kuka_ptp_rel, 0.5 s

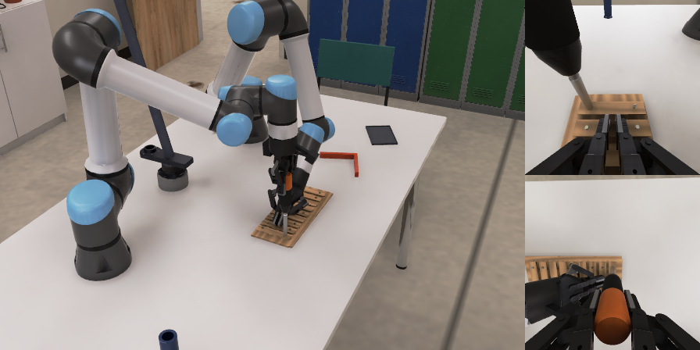R joints 22 3 111 115 91 24, 461 -113 191, 4 0 -100, -2 -100 0, 32. L joints 23 33 126 183 44 122, 427 -70 40, -2 -77 -64, -100 3 0, 8. Camera 1014 -1300 1013, -40 76 -52, 89 45 -2

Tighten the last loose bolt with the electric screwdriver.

R: PTP_REL {A1 0.40, A2 -1.61, A3 -1.39, A4 -2.98, A5 0.02, A6 0.40}
R: GRIP(14.7)
L: GRIP(9.0)
